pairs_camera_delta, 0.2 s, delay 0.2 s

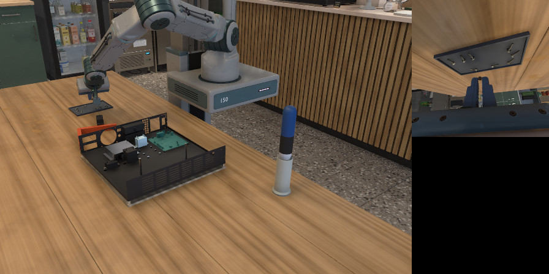R -449 -161 1463, -32 33 89, -91 17 -39, 6. Base. Camera 1304, 0 -90 -43

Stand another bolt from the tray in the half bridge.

position x=+15 y=-4 z=-29 rotation rx=-10.8 ry=+24.4 rz=+9.3 grip=-6 | base forward=+0 left=+0 turn_left=+0.0
